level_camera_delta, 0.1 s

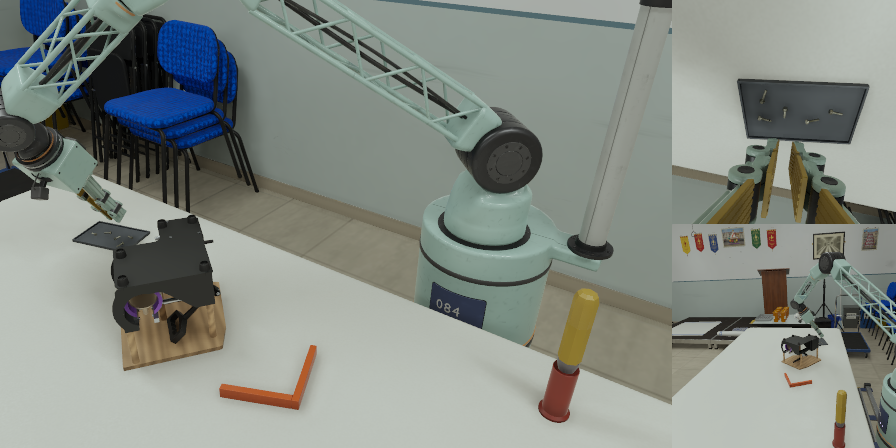R -507 627 1147, 23 82 52, -91 -1 42, 14. Base. Camera 1461, 1 49 87, 100 -2 0

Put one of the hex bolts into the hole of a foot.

R498511490521495490500 B500500500
